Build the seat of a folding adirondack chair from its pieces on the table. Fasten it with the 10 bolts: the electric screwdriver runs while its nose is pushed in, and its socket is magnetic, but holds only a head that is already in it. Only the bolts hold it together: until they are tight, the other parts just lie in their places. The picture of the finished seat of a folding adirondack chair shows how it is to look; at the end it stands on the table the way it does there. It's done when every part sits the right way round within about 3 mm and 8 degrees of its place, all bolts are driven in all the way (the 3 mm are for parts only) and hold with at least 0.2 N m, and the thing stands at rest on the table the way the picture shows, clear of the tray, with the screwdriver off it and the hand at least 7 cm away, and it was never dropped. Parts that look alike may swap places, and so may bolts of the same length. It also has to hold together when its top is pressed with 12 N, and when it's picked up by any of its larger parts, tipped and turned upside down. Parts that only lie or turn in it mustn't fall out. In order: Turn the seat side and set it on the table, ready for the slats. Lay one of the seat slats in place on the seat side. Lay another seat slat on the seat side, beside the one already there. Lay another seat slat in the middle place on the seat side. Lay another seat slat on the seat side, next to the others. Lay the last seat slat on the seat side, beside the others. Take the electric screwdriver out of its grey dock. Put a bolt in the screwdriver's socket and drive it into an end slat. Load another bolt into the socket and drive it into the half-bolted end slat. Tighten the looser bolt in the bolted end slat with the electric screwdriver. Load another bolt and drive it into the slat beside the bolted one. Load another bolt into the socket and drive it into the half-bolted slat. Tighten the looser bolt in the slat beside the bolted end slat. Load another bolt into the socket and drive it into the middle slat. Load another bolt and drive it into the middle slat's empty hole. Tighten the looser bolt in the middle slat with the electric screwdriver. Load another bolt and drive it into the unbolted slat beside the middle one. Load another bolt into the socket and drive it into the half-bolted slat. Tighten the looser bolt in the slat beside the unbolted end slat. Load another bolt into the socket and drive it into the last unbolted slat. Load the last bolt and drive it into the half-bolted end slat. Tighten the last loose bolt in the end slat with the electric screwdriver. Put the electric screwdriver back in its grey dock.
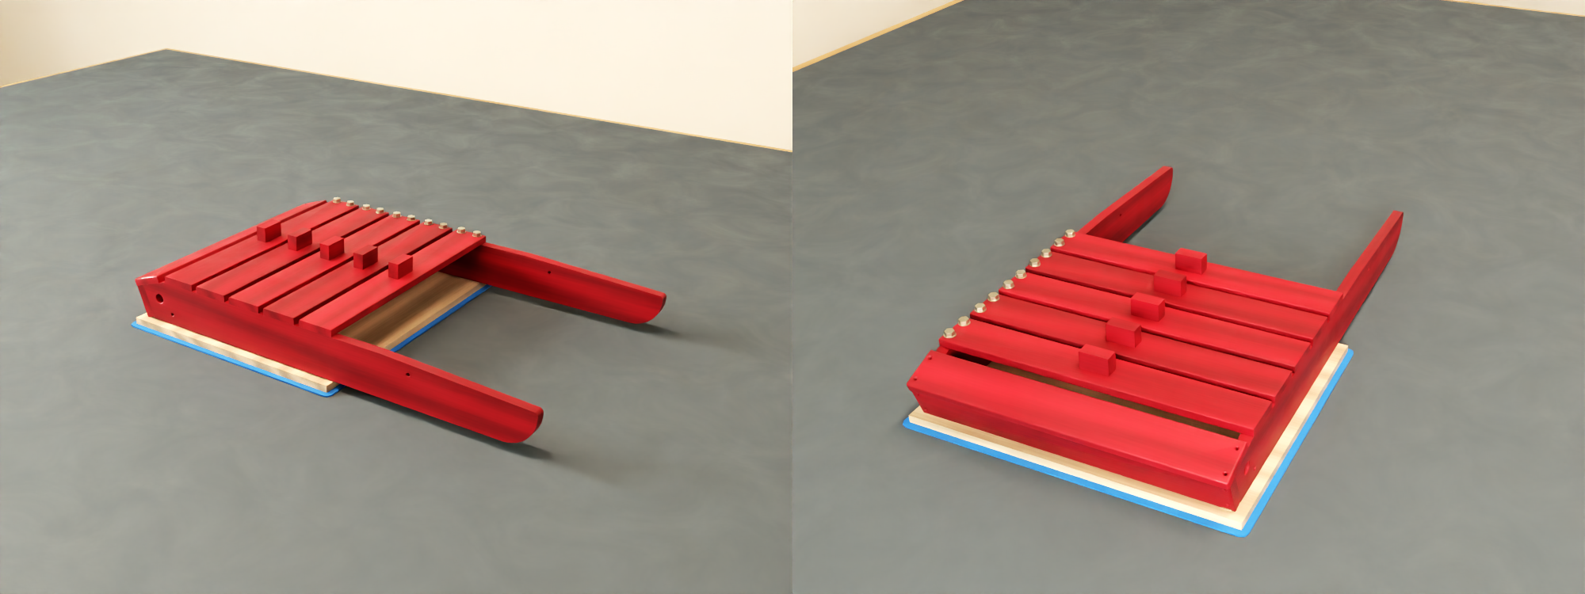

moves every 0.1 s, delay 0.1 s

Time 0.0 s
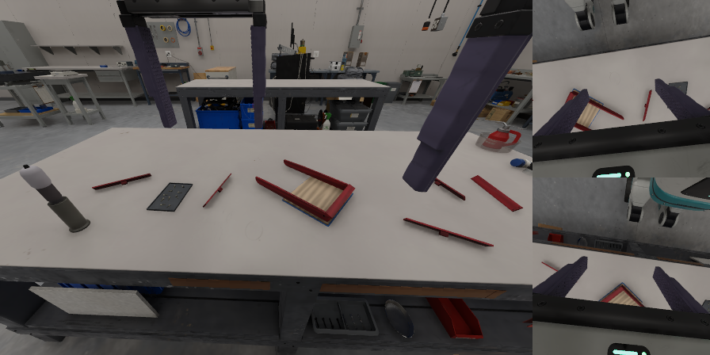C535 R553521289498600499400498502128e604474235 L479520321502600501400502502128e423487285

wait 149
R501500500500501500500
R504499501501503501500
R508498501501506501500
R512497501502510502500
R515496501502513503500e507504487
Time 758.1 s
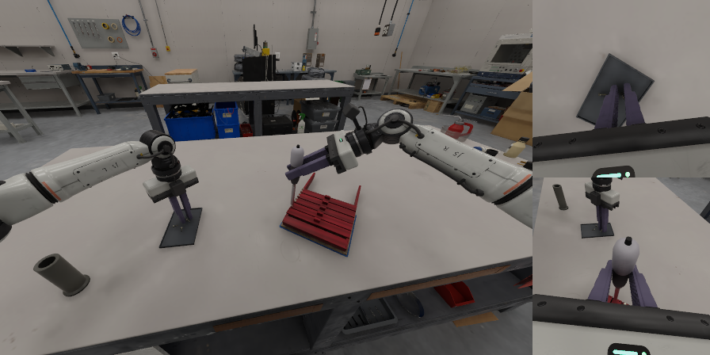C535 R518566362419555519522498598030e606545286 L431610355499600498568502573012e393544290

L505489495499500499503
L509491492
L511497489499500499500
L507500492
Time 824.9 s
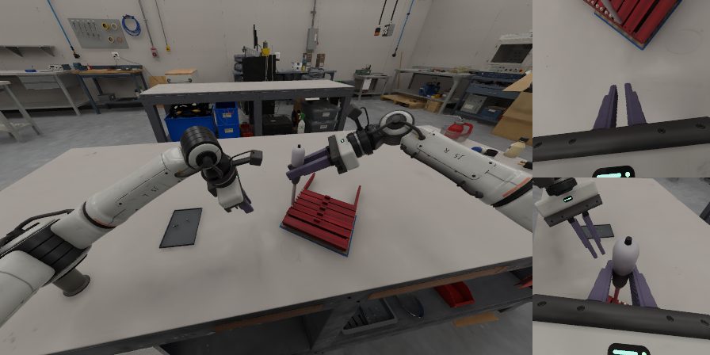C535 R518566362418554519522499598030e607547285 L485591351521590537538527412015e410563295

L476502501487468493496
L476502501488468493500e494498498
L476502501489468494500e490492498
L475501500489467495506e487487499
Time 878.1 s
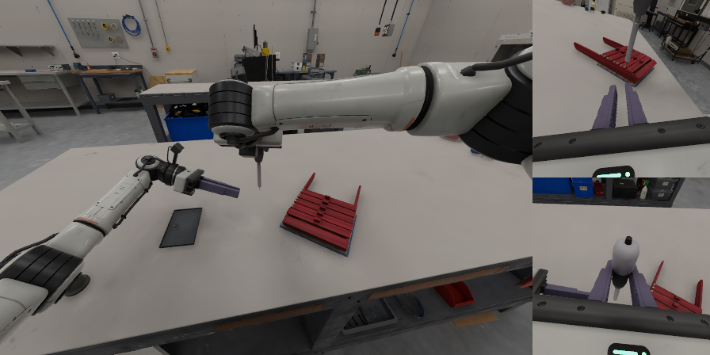C535 R496549366507558581600497493030e564506296 L476588363593538500517459410017e405572289

R512504492493474499500 L482503495470484513500
R511504492495474500500 L482504494471483513500
R510504492496474500500 L482503494472482513500
R510504492497474501500e539515486 L482503495473480513500
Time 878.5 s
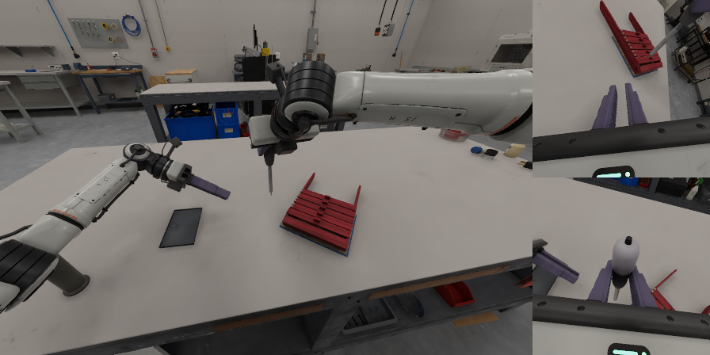C535 R502550364481565574596497527030e587511292 L469589361585553500542432439017e398566287

R510504492499473501500 L482503495474479514500
R510504491500473502500 L483503495475478513500
R510504491501474503500 L483503495476476513500
R510506491502474504500 L483503495477475513500
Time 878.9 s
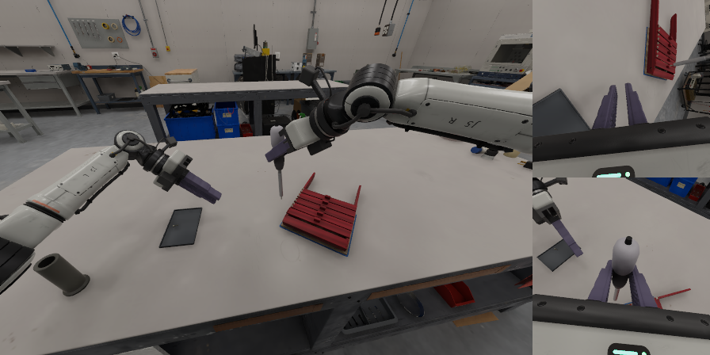C535 R507553361450566556574500567030e603519286 L460591359571571499570429493017e394560287

R510507491503473505500 L483503495478474513494
R510509492505474505500 L483504495479473513500
R508512492505476506500 L482504494481472513500
R506513493504481505500 L482503494483471513500
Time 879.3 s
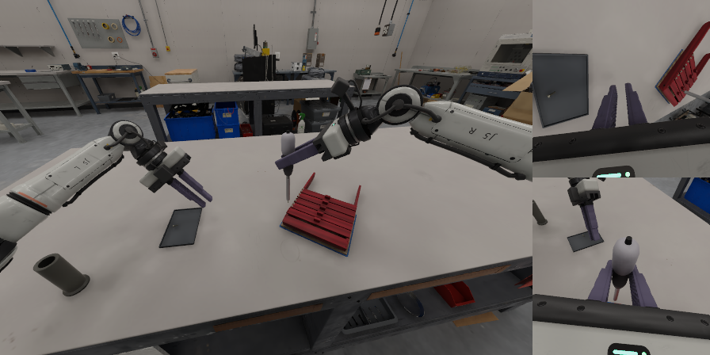C535 R512556358427559534542501591030e610533283 L452593356556583498575450544011e391555286

R503513495503487504500 L482503494484470513500
R501511497502492502500 L482504494485469512500
R500509499 L482505494487469512500
R500505499 L481505494489468513500e499497500
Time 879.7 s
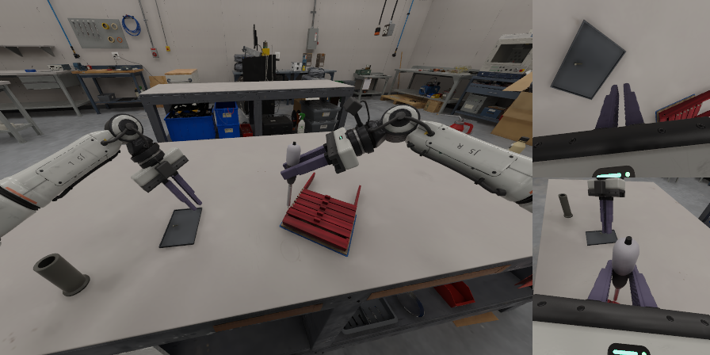C535 R514562356417553519522499598030e610542283 L443595353540592499552479583011e389551285

R500502499 L481505494490467513500
L481507494492467512500
R500500500 L481509494493467513500
L483512495494468512500
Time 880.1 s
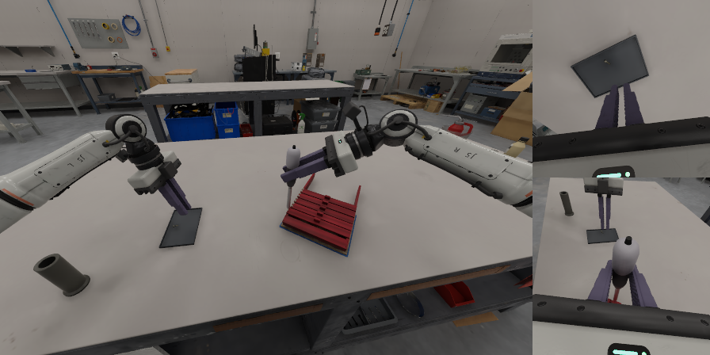C535 R514564356418553519522499598030e610542283 L435597350522598500507498600011e388550285

L487514496496471511500
L491516497498477508500
L495515498499485505500
L497512499500492503500
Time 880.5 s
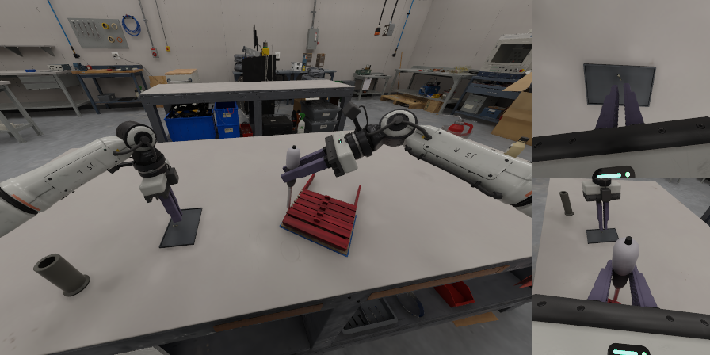C535 R514564356418553519522499598030e610542283 L429603348506600500464502593011e388551285

L499508500
hold
L500501500
hold
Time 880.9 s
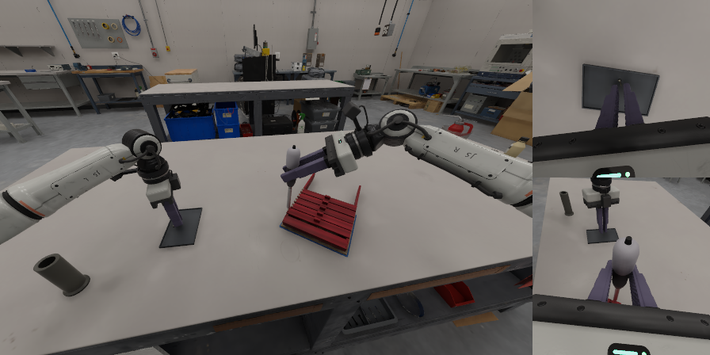C535 R514564356418553519522499598030e610542283 L428607347503600500457501590011e388552285

hold
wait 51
R501501500 L499502500499499500500
R501503500 L499505499499498501500
R501505500 L500506499
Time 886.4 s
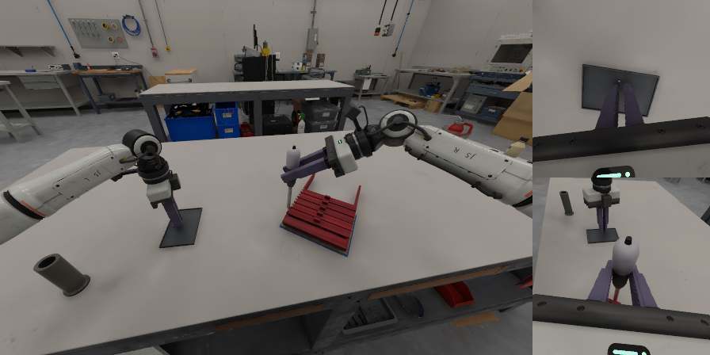C535 R514564356418553519522499598030e610543283 L428608347503600499456502590011e388552285

R500505499 L501505500500499500500
L500505500
R499502500 L500504500500500500503
R499502499
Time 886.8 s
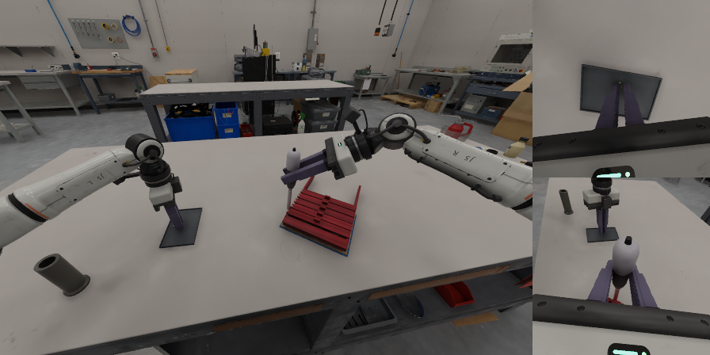C535 R514565356418553519522498598030e610543283 L428610347503600499455502589011e389553285

R500502497 L500501501500500500496
R501502497
R503499501 L500501500500500500486
R502498504
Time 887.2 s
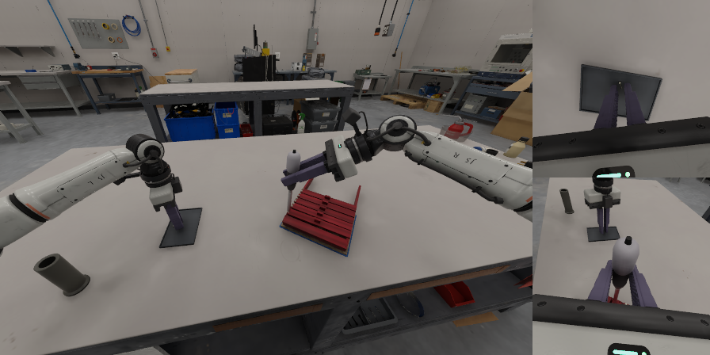C535 R514566355418553519522499598030e611544283 L428610347503600499455502589005e389553285

R500498505
R498499503
R497499500
R497499498
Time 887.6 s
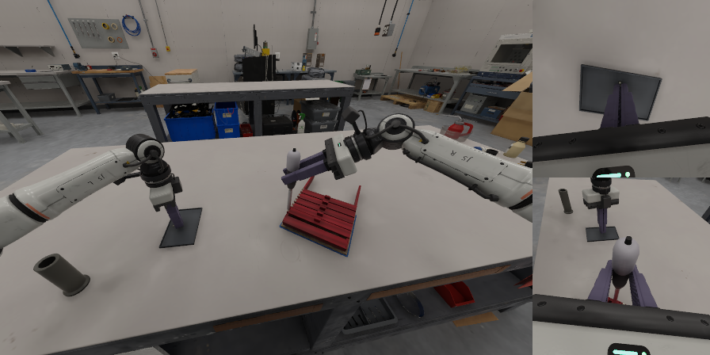C535 R514566357418554519522499598030e610544283 L428610347503600499455502589002e389553285

R498499496
R501499496
R503499497
R504499501
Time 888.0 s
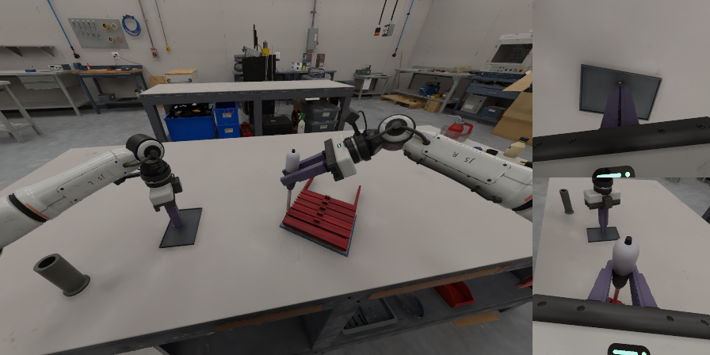C535 R514566355418553519522499598030e610544283 L428610347503600499455502589002e389553285

R503499503
R501499504
R498499504
R498500501
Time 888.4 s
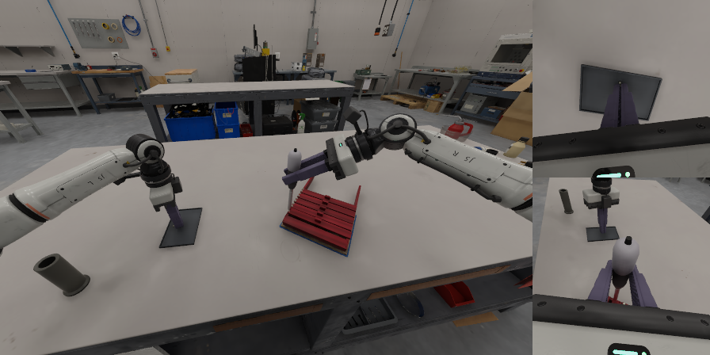C535 R515566357418553519522499598030e610544283 L428610347503600499455502589002e389553285

R499500498
R500500497
hold
hold
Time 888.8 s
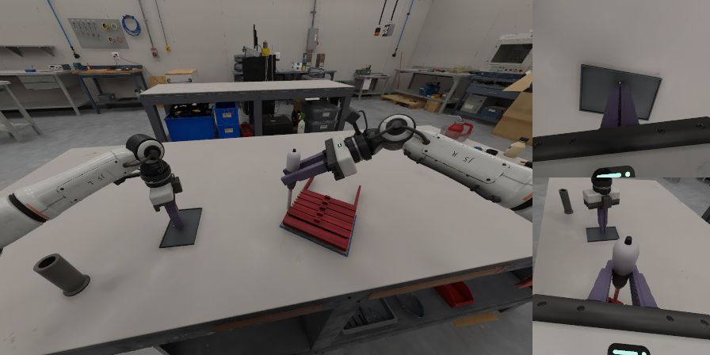C535 R514566356418553519522499598030e610544283 L428610347503600499455502589002e389553285

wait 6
R500501499
R500502499
R500503500
R500503500
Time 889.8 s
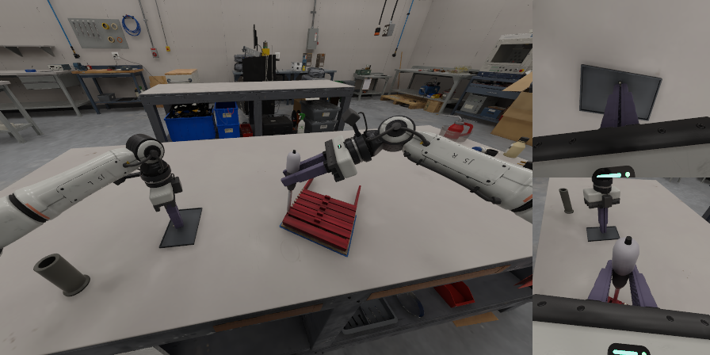C535 R514567356418553519522499598030e610544283 L428610347503600499455502589002e389553285

R499502500
hold
R500502498
R501502498
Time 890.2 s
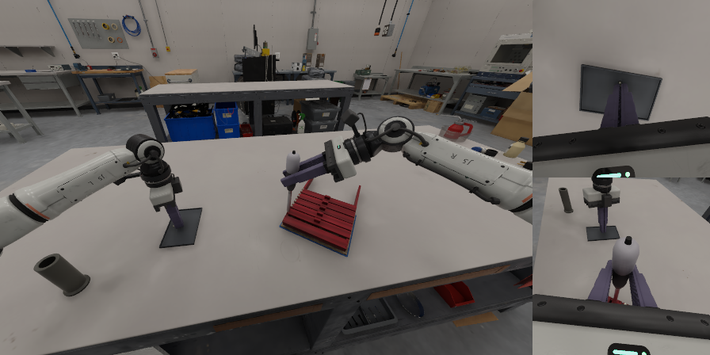C535 R514567356418554519522498598030e610544283 L428610347503600499455502589002e389553285

R502502499
R503502501
R502502503
R500502504
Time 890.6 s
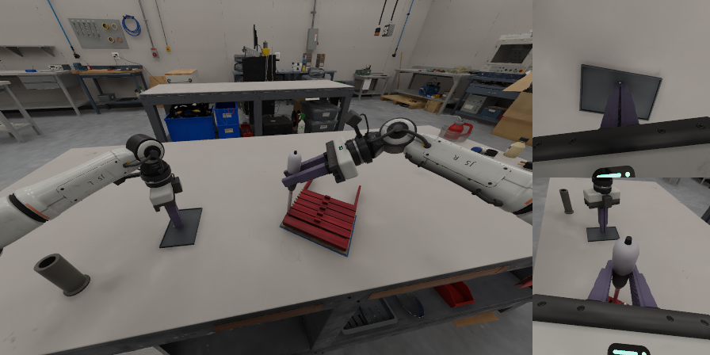C535 R515567356417552519522499598030e611545282 L428610347503600499455502589002e389553285

R498502503
R498502501
R498501498
R499501496
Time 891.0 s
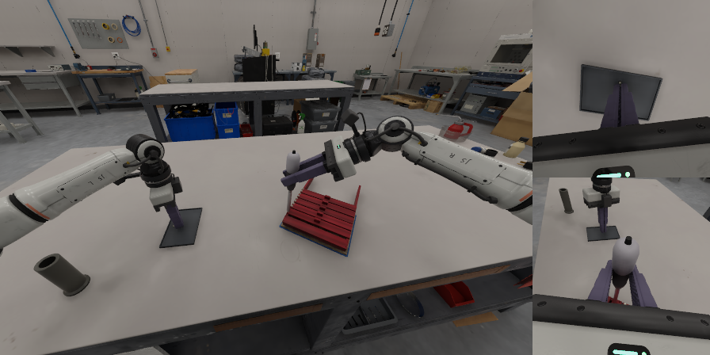C535 R514567356418554519522499598030e610544283 L428610347503600499455502589002e389553285

R501502496
R502501498
R501502501
R499502502
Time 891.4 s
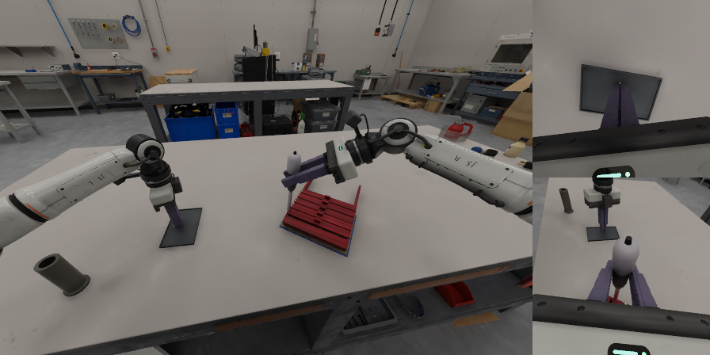C535 R515567355417553520522498598030e611545282 L428610347503600499455502589002e389553285

hold
hold
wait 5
R500502501 L499499500
R500505501 L499493500
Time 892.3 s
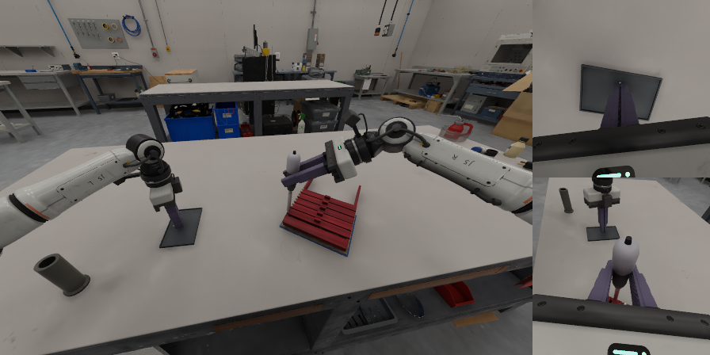C535 R514567356417553519522498598030e611545283 L428610347503600499455502589002e389553285

R500507500 L500486501
R500506500 L500484501
L500486501
L500491500
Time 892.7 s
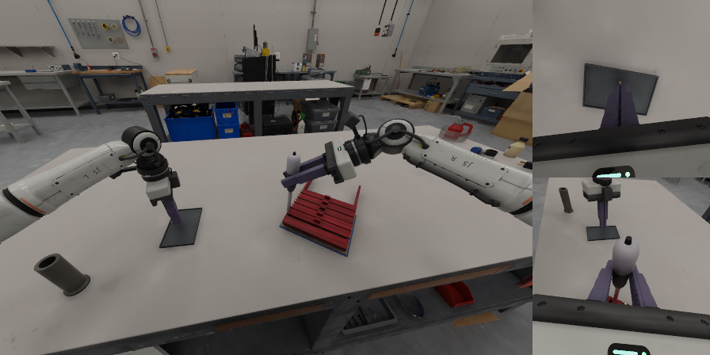C535 R514568356417553519522498598030e611545283 L428604348503600499455502589002e389551286

R500505500 L501496500
hold
R500505501
hold
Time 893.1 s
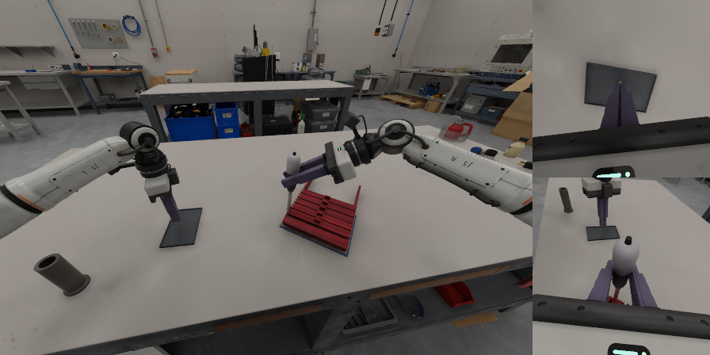C535 R514568356417553519522498598030e611545283 L428603347503600499455502589002e389550286

hold
R500505500
hold
hold
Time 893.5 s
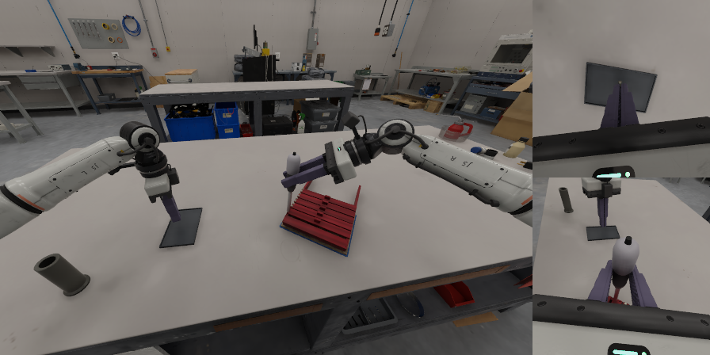C535 R514568356417553519522498598030e610545283 L428603347503600499455502589002e389550286

hold
hold
hold
hold
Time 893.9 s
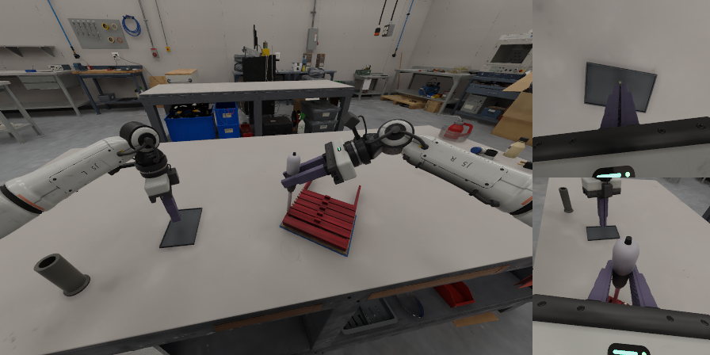C535 R514568356417553519522498598030e611545283 L428603347503600499455502589002e389550286

hold
hold
hold
hold
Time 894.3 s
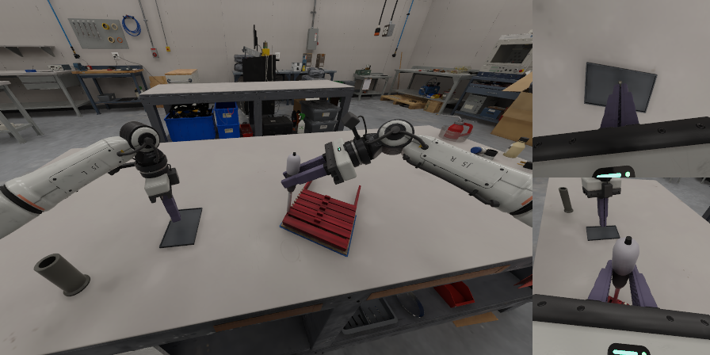C535 R514568356417553519522498598030e611545283 L428603347503600499455502589002e389550286

hold
R500503501
R500502501
R500500501
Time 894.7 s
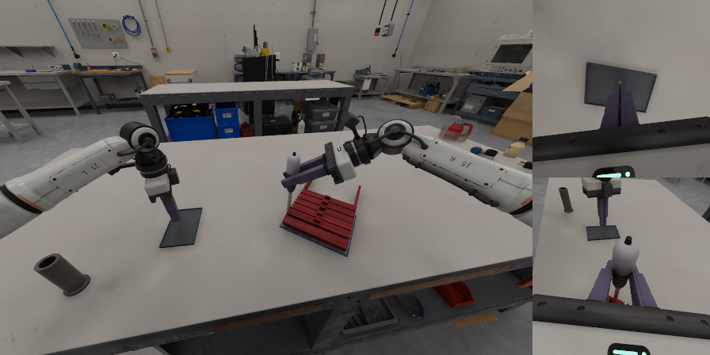C535 R514568356417553519522499598030e610545283 L428603347503600499455502589002e389550286

R500499500
hold
hold
hold
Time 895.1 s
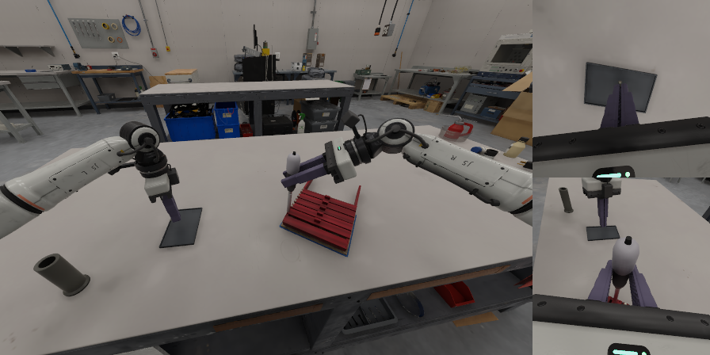C535 R514568356417553519522499598030e610545283 L428603347503600499455502589002e389550286

hold
hold
hold
hold
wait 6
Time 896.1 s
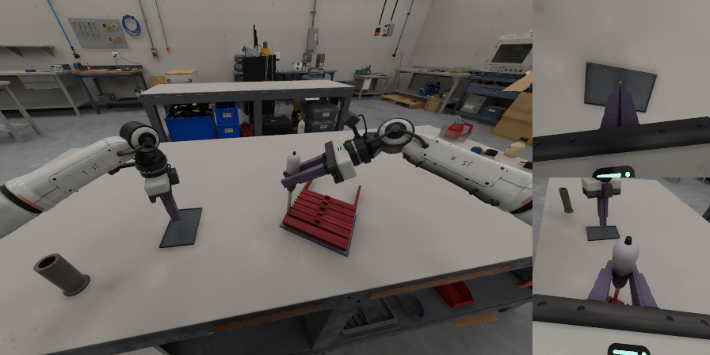C535 R514568356417553519522499598030e610545283 L428603347503600499455502589002e389550286

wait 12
R499500501 L500499500500501500500
R498501502499500497500 L501495500500504498500
R494503503498500494500e491488508 L503490501501510496500
R491505503497500491500 L505485502501517494500
R488506504496500488500 L509484503502524491500
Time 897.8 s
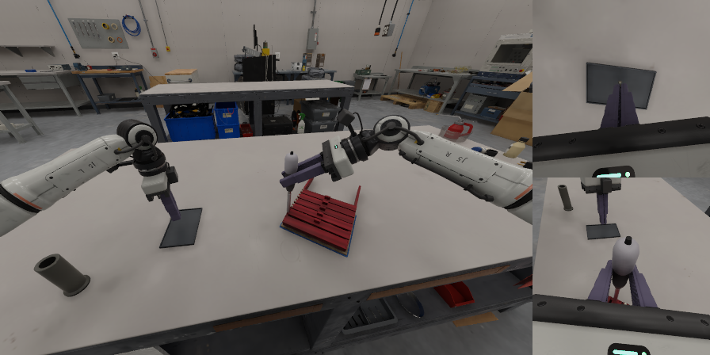C535 R513569357420557518521500598030e608543285 L429601348505600499462503592002e388550285

R487507505495500486500 L514487504504529489500
R486508505495500486500 L517490505505532488500
R487509505495500486500 L519493506507532488500
R488509505495500487500 L520496507508532488500
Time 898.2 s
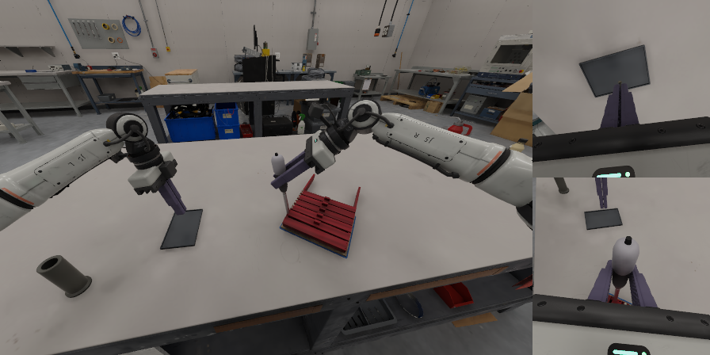C535 R507571359433573513521502598030e597536293 L434596350521598499504500600002e388549285

R490509504496500488500 L519497506510532487500
R493507503498500491500 L520498506511531487500
R496502502499501495500 L519498506513530488500
R498498501 L519499506515530488500e504512502
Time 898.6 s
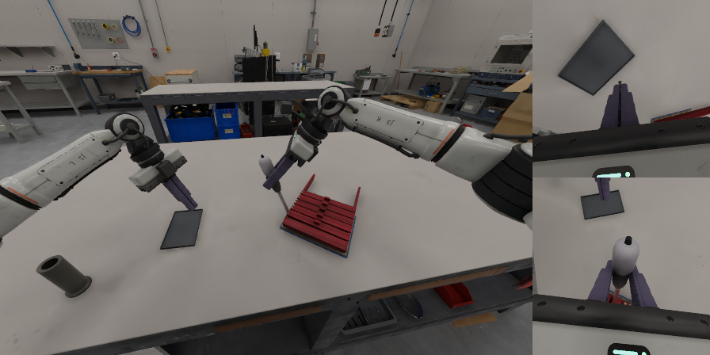C535 R502574361447584508522505598030e583530298 L443595353538592498549481585002e390552286

R498490501 L519499506516529487500
R498483501501503499500 L518499506517529487500
R498478502502508497500e499480497 L518499506519528487500
R499480503503515497500 L518500505520526487500
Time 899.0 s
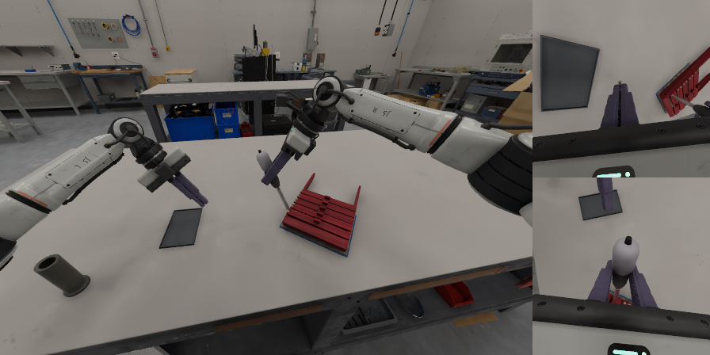C535 R501569361449586509524504597030e581526298 L452593356555584498574453548002e392556286

R499481504504521497500 L518500505521525487500
R500484505505525496500 L518499505522524487500
R500485506506527497500 L517499506524523487500
R498486505507528498500 L517499505525522488500
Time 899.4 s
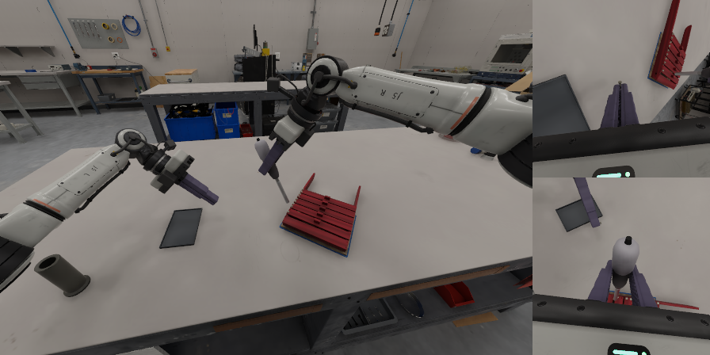C535 R501561362460587528552497585030e582516296 L460593359570572499572430500002e394561287

R498486505507528500500 L517499505526521488500
R497486506508528501500 L517499505527520487500
R497487506510527502500 L518499505527518487500
R496488506511526503500e477478493 L519498505528517487500
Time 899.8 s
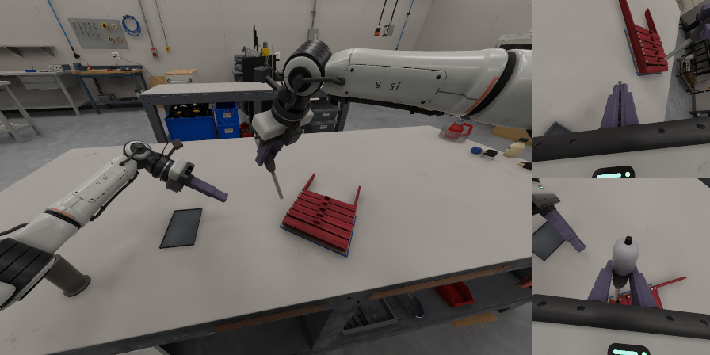C535 R500555364478583551583488555030e578506293 L468592361582557500550429451002e399567288

R496488506512526504500 L519498505529516487500
R495488505513526505500 L519498504530514487500
R494488505514525506500 L519498504531512487500
R493490505515523507500 L520498504530511487500
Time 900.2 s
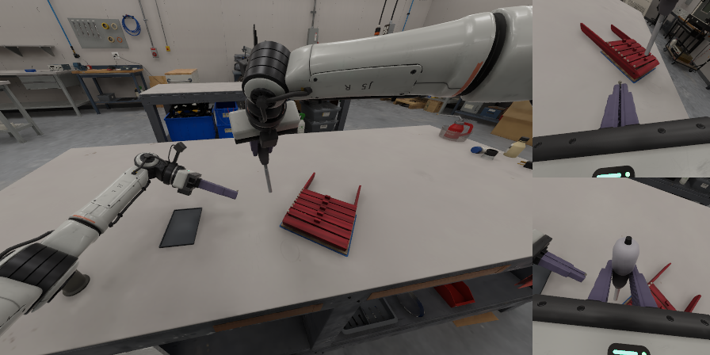C535 R497550365498571571598487516030e567497290 L476590363592540500521452415002e405572289

R493495505514520507500 L522498503528509488500
R494500504511515506500 L522498503524507490500
R496506502507510504500 L520499502517505493500
R498508501504505502500 L518499500510503496500
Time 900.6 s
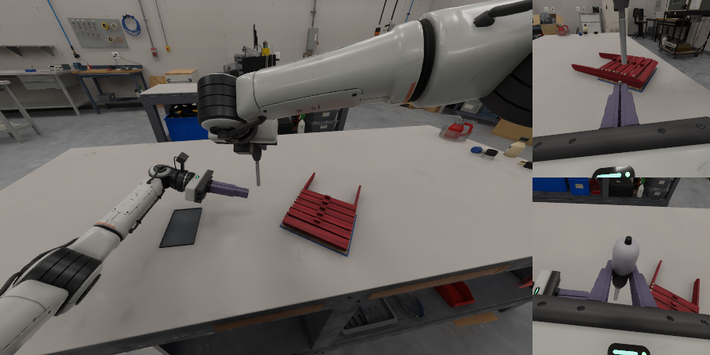C535 R494549366515556581599496484030e553496290 L486589364597523500502490401002e413576290

R499506500502502500500 L512499500
R500503499 L505500500501500500500
L502499500
R500500500
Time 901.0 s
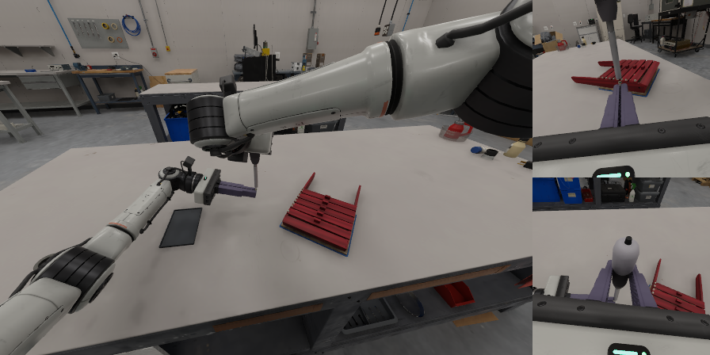C535 R493551367519553583598499479030e550498291 L491589364598519499499499400002e417577291

R500500500 L500500499
hold
hold
hold
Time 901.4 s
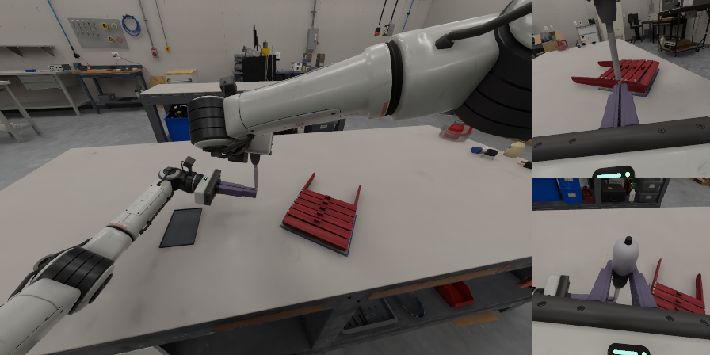C535 R493552367518553583598498479030e550498291 L491588364598519499499499400002e417577291

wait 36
R500500499
R499501498
R499503498
R499504499
R500504500
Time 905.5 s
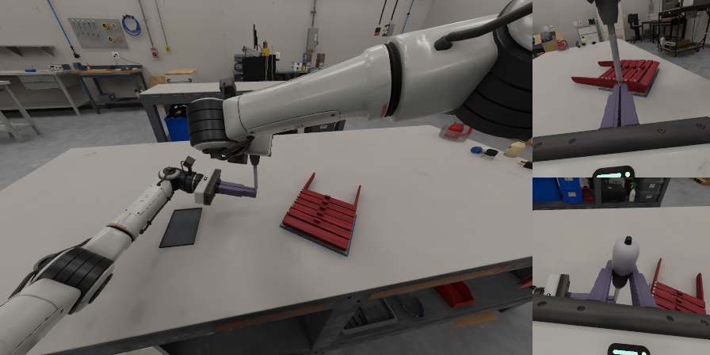C535 R493553366518553583598499479030e550498291 L491588364598519499499499400002e417577291

hold
R499501499
hold
R500500499
